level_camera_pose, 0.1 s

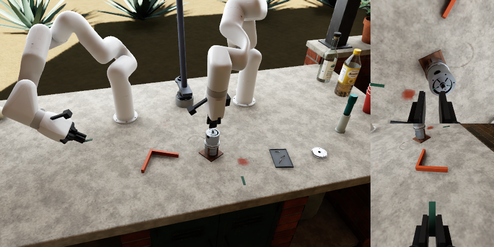R -422 775 926, 82 57 5, -2 11 -99, 8. L 110 715 956, -4 99 14, -32 -14 94, 17. Camera 930, 0 61 80, 100 0 0
R394694481582557505498511401008 L528679489496599514468486594017

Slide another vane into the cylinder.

R406690484586551507500513401000 L527678488491598515449483584017
